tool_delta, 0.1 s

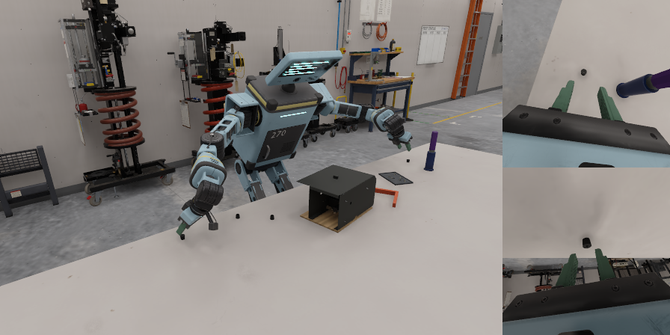R -264 580 963, -55 79 28, -46 0 -89, 33. L 828 521 1638, 53 77 35, 55 0 -84, 45. Base. Camera 624, -1 35 94, 100 4 0

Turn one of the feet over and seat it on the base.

R502500502500500500500 L500500500500500500500 B500500500
